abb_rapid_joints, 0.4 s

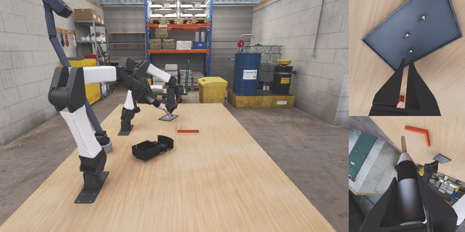R joints 68 -17 109 29 108 -33, 265 13 257, 58 64 -50, -77 23 -60, 36. L joints -32 18 101 62 87 -106, 338 515 43, 1 -6 -100, 96 29 -1, 10. Camera 368 -1014 498, 0 96 -30, 100 -1 -1
T_ROB_R: MoveAbsJ [68.2,-17.0,109.5,28.9,107.5,-33.5], vmax, fine, tool0;
T_ROB_R: g_MoveTo 36.1;
T_ROB_L: MoveAbsJ [-32.3,17.7,101.4,62.2,86.9,-105.6], vmax, fine, tool0;
T_ROB_L: g_MoveTo 10.0;

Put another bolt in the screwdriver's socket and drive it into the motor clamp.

T_ROB_R: g_MoveTo 26.1;
T_ROB_L: MoveAbsJ [-32.4,18.1,100.9,61.9,87.1,-106.6], vmax, fine, tool0;
